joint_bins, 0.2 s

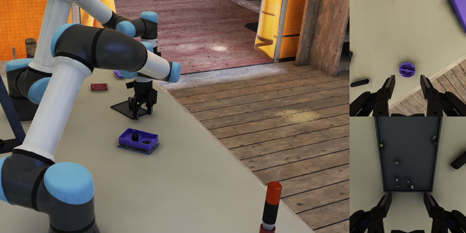R joints 46 49 69 117 90 -65, 499 220 21, 0 -1 -100, 94 35 0, 66. L joints -19 20 110 130 90 -59, 622 469 71, 0 0 -100, 64 76 0, 53. Camera -117 -1371 876, 39 80 -45, 91 -41 4

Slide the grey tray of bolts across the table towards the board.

128 128 128 129 128 129 198 128 128 128 128 128 128 159
